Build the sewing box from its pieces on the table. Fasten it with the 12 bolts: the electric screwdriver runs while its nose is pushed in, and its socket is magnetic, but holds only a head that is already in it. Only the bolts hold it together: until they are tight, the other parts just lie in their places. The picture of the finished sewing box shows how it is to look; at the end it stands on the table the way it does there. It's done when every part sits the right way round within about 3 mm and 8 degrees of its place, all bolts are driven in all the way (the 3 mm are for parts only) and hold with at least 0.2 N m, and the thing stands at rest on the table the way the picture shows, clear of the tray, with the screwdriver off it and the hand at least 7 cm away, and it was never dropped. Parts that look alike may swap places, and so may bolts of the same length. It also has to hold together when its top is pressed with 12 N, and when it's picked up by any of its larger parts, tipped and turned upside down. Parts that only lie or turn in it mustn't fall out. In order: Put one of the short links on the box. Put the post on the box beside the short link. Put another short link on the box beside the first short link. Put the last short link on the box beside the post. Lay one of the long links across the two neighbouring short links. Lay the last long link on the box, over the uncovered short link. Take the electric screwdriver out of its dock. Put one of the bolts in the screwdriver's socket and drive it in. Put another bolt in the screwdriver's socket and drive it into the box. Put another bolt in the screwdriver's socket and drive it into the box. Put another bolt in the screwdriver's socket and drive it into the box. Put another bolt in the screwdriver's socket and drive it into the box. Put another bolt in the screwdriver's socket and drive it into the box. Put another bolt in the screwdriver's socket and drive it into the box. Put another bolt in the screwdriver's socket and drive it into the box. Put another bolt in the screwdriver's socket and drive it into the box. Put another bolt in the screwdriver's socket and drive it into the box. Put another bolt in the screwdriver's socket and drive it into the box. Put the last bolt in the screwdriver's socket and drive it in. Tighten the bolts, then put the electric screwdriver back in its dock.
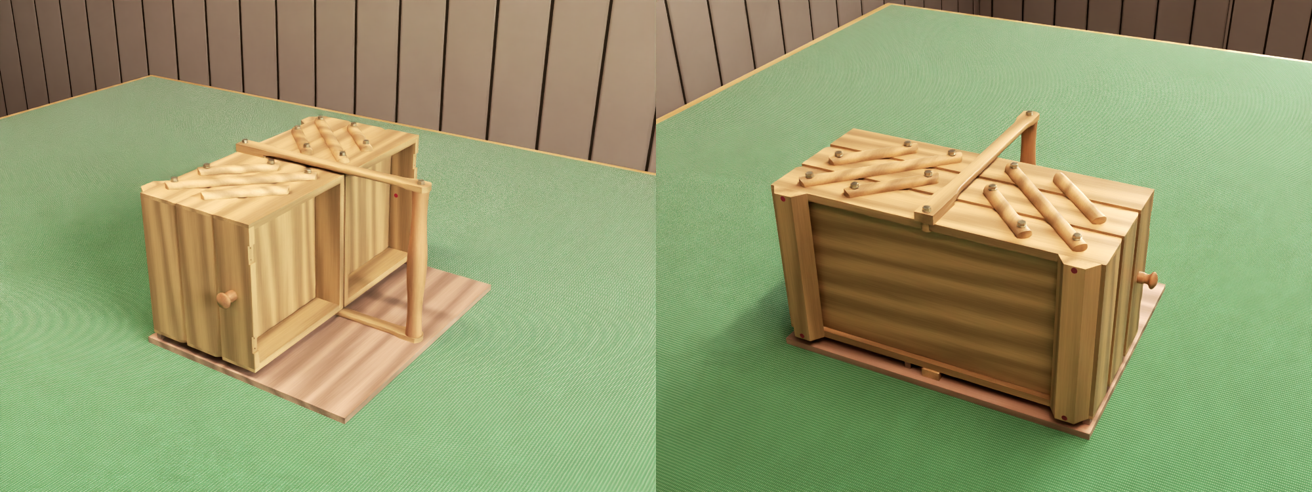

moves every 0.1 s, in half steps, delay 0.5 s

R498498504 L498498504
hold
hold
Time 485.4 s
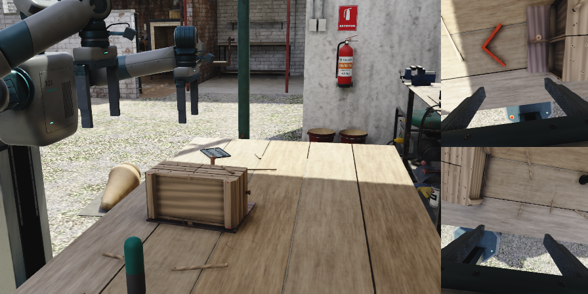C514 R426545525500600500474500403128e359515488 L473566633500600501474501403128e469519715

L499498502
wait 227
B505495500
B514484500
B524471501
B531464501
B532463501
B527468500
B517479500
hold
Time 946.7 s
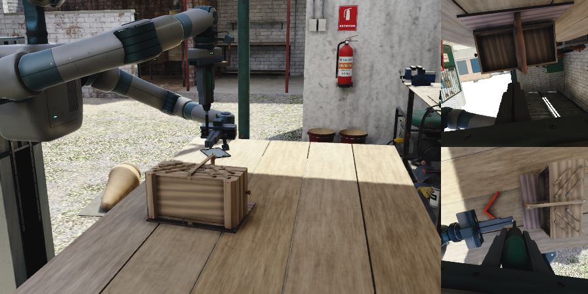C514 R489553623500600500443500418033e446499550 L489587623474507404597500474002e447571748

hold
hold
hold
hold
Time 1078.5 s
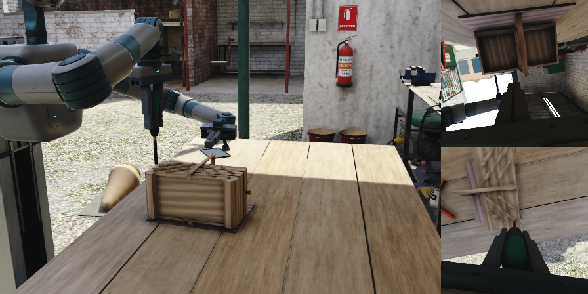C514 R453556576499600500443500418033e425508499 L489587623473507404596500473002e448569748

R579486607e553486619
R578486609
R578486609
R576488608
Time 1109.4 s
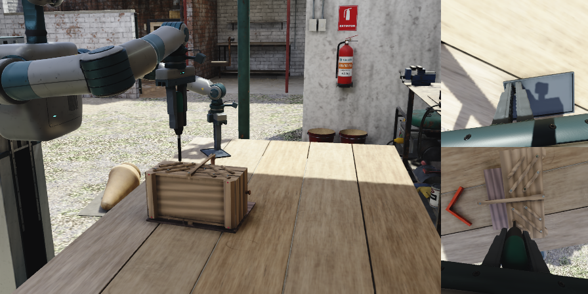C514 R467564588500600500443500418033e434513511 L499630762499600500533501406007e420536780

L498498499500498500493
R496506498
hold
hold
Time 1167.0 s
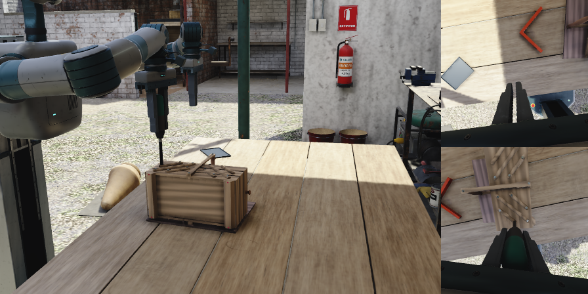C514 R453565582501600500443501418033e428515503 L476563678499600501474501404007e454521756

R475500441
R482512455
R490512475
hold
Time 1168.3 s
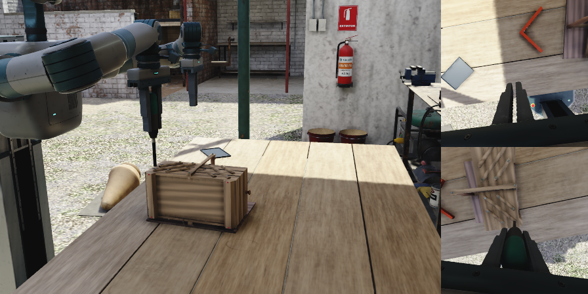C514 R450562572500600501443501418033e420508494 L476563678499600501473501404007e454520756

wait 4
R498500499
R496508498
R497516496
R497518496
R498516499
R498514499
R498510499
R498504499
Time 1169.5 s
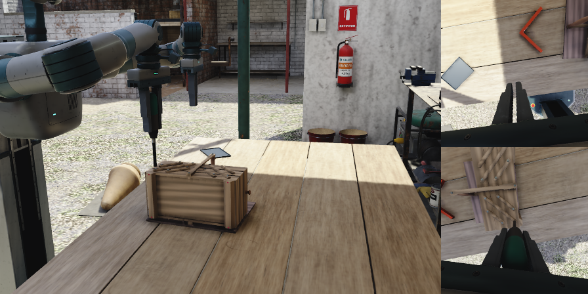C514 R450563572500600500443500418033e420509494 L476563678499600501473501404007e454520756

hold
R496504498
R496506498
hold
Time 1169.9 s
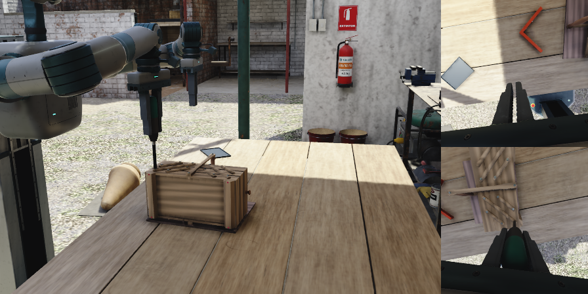C514 R450564572500600501443501418033e420510494 L476563678499600501473501404007e454520756

hold
hold
hold
hold
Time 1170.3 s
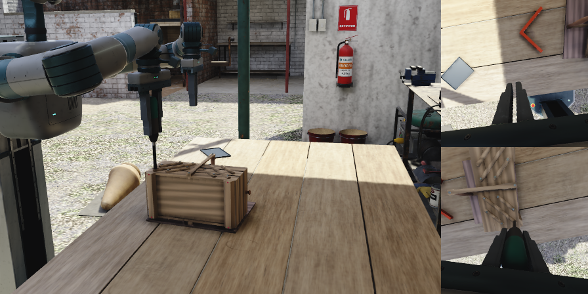C514 R450564572500600500443500418032e420510494 L476563678499600501473501404007e454520756

hold
hold
Re513556506
R498506499
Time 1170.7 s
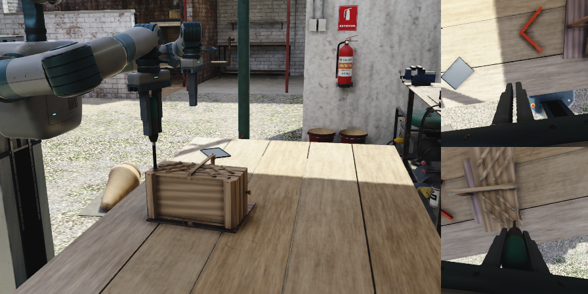C514 R450564572500600501443501418032e420510493 L476563678499600501473501404007e454520756

hold
R499490497e502498501
R499470497e494458499
R516462490
R542466483e495454502
R554482480e496462503
R553504479
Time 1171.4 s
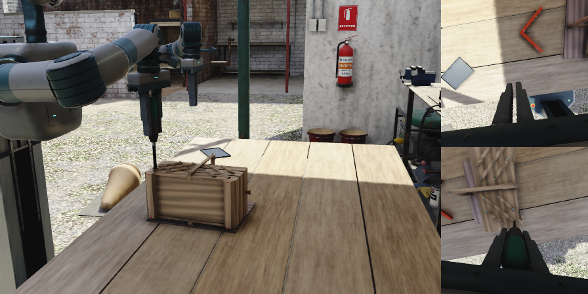C514 R450565572500600500443500418032e421516494 L476563678499600501473501404007e454520756

R534514485e499490502
R518510491
hold
hold
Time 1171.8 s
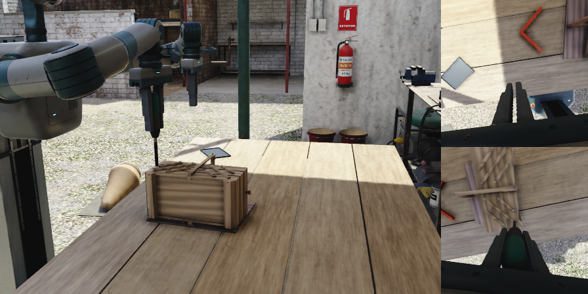C514 R454560571500600501443500418033e420509494 L476563678499600501473501404007e454520756

hold
hold
hold
hold
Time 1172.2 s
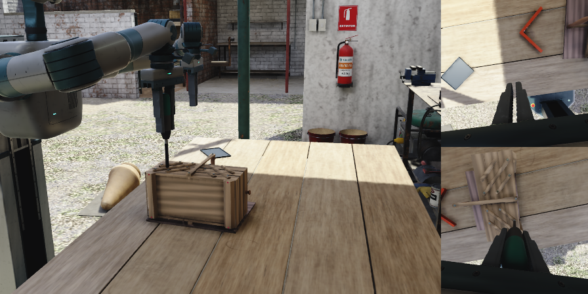C514 R460562568500600500443500418032e420507494 L476563678499600501473501404007e454520756

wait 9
R496502500
R496510500
R496516500
R496516498
R498514499
hold
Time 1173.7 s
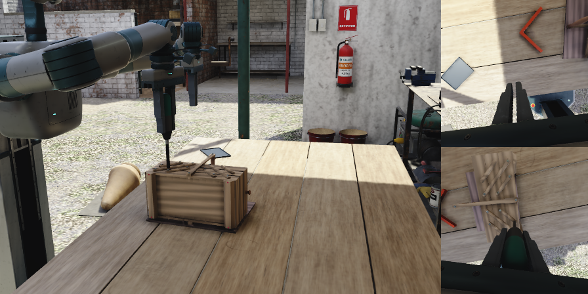C514 R460562568500600500443501418032e420507494 L476563678499600501473501404007e454520756

R498508499
hold
hold
hold
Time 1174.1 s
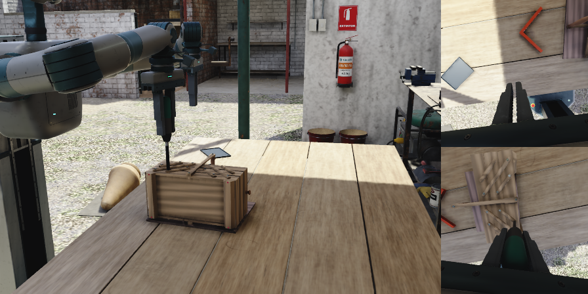C514 R460564568500600500443501418033e420509494 L476563678499600501473501404007e454520756

hold
R496506498
hold
hold
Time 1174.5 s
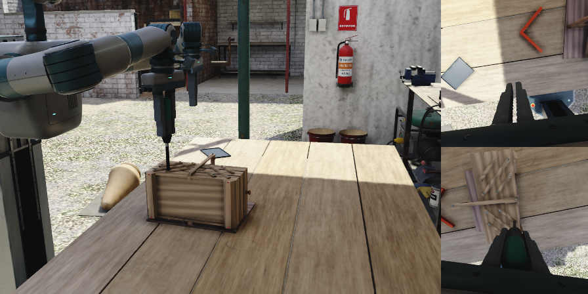C514 R460565569500600500443500418033e420509494 L476563678499600501473501404007e454520756

hold
hold
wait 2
Re513558506
hold
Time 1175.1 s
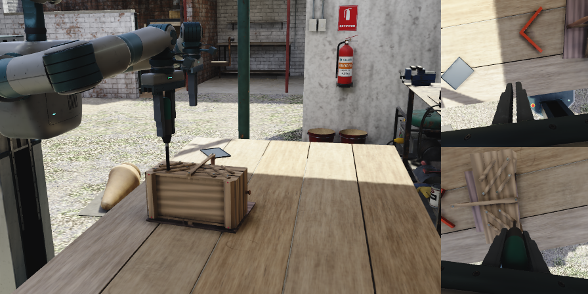C514 R460565569500600500443500418033e420509494 L476563678499600501473501404007e454520756

R498490499e507522503
R498464499e496464503
R506454521
R516458550
R526474579
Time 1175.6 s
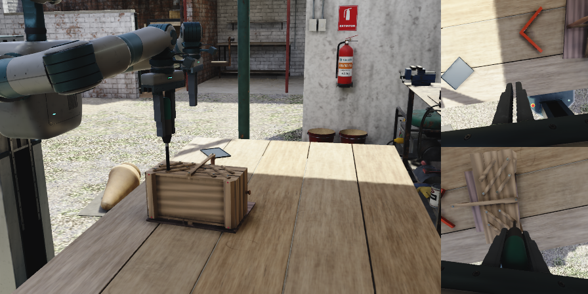C514 R460564569501600500443500418033e421514495 L476563678499600501473501404007e454520756

R534490594
R531504588
R524514569
R512514544
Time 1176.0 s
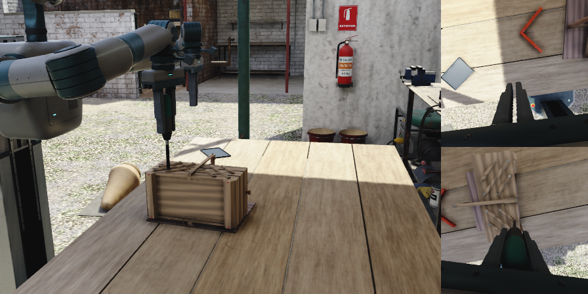C514 R461560571500600501443501418033e422509497 L476563678499600501473501404007e454520756

R506508521
R501502507
hold
hold
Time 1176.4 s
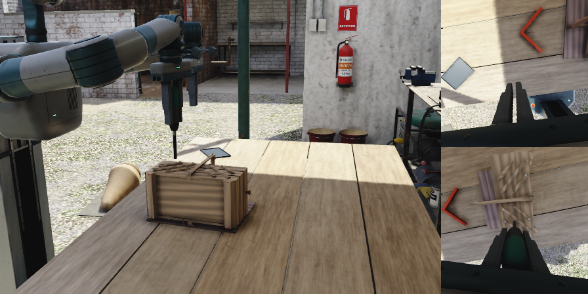C514 R466559584500600500443500418033e432507509 L476563678499600501473501404007e454520756

hold
R496496498
hold
hold
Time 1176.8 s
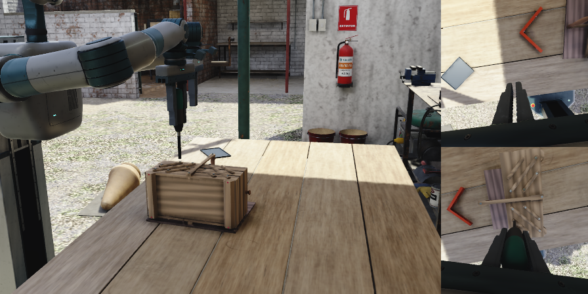C514 R467561588500600500443501418033e433508511 L476563678499600501473501404007e454520756

hold
hold
hold
hold
hold
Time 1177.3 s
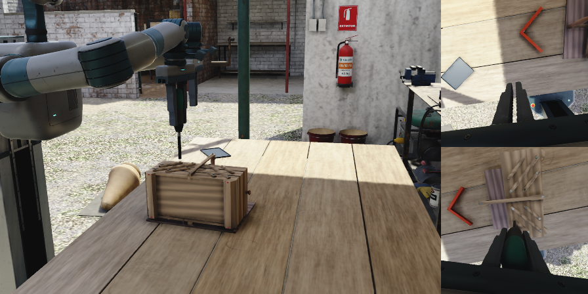C514 R467561588500600500443501418033e433508511 L476563678499600501473501404007e454520756

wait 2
R498500499
R496510498
R496518498
R497520496
R497518496
R497516496
R497512496
R499506497
hold
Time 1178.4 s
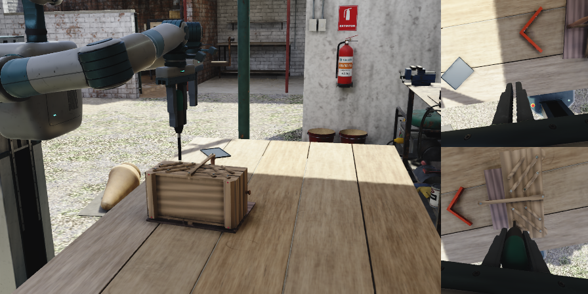C514 R467563588500600501443501418033e433510511 L476563678499600501473501404007e454520756

R497504496
R497506496
R497508496
hold
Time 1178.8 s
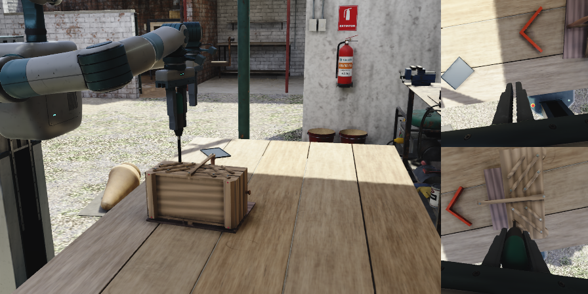C514 R467565588500600501443501418033e433511511 L476563678499600501473501404007e454520756

hold
hold
hold
hold
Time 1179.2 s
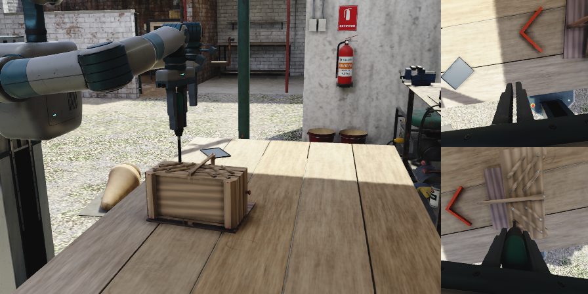C514 R467564588500600501443501418033e433511511 L476563678499600501473501404007e454520756

hold
Re508530506
hold
R497498496
R497478496e498474504
R507462495e496450505
R531462486
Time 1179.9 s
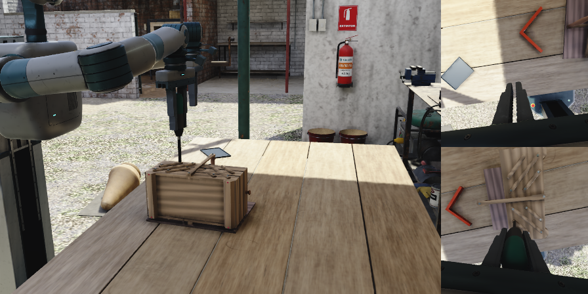C514 R467565588500600501443501418033e433511511 L476563678499600501473501404007e454520756

R550472480
R553496479
R542510483
R526512488
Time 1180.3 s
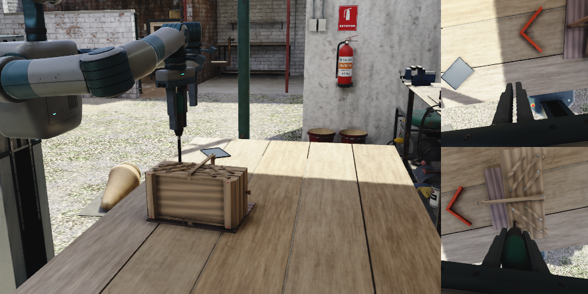C514 R467563588500600501443501418033e433511511 L476563678499600501473501404007e454520756

R510504494
hold
hold
hold
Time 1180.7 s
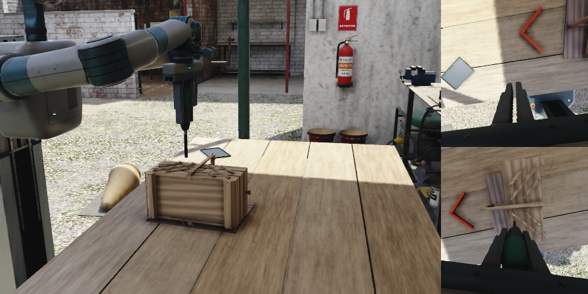C514 R474560585500600501443500418033e434508512 L476563678499600501473501404007e454520756

hold
hold
hold
hold
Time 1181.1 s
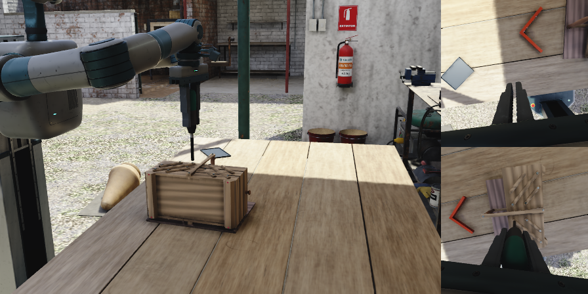C514 R477562584500600500443500418033e434509512 L476563678499600501473501404007e454520756

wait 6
R496498498
R496504498
R496512498
R496518498
R496518498
R496516498
hold
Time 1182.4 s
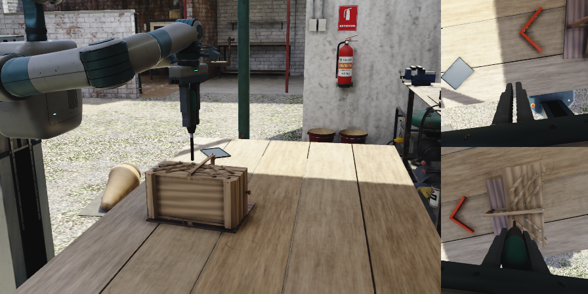C514 R477562584500600500443500418033e434509512 L476563678499600501473501404007e454520756

R498508499
R498504499499500502500
hold
R496504498
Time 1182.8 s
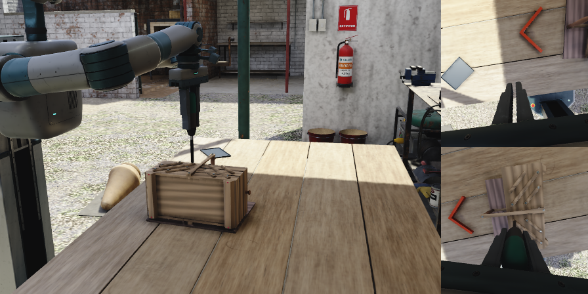C514 R477564584501600501443501418033e434510512 L476563678499600501473501404007e454520756

R496506498
hold
hold
hold
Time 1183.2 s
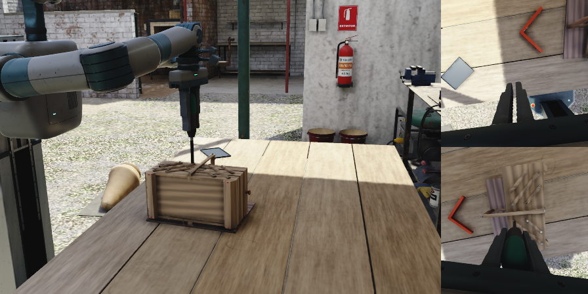C514 R477564584500600500443500418033e434511512 L476563678499600501473501404007e454520756

hold
hold
hold
hold
